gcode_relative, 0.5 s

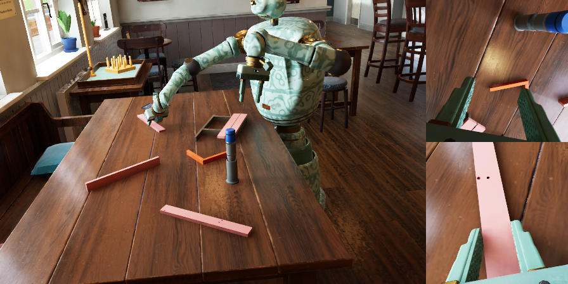R 611 -371 21, -4 -72 -69, -100 5 0, 34. L 513 317 271, 21 -1 -98, 92 -33 20, 52. Base. Camera 1360 1378 683, -49 -78 -39, -83 56 -6

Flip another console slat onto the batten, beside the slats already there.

T1 G91 G1 X-13.9 Y26.1 Z74.2 A9.3 B-0.2 C0.3 S1.2
T2 G91 G1 X-24.7 Y-94.4 Z-0.3 A-24.6 B3.9 C2.1 S55.9
